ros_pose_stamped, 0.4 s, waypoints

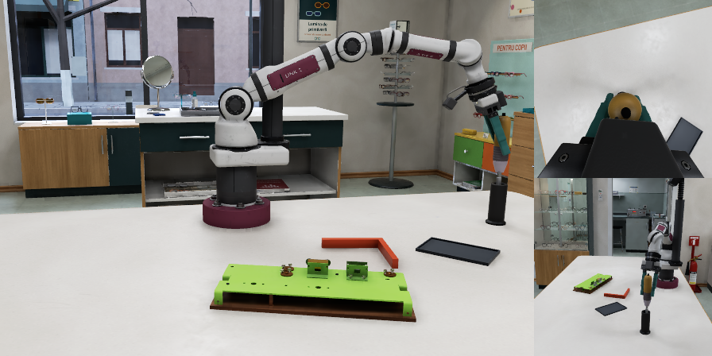R 159 629 189, 13 38 -91, 94 -34 -1, 35. Camera 1318 -231 385, -95 22 -20, 23 97 1
pose: {position: {x: 0.1591, y: 0.6287, z: 0.1886}, orientation: {x: -0.802, y: -0.560, z: -0.167, w: 0.122}}
gripper: {position: 0.0351}

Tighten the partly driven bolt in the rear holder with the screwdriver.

pose: {position: {x: 0.1719, y: 0.6054, z: 0.2705}, orientation: {x: -0.806, y: -0.548, z: -0.184, w: 0.131}}
gripper: {position: 0.0012}
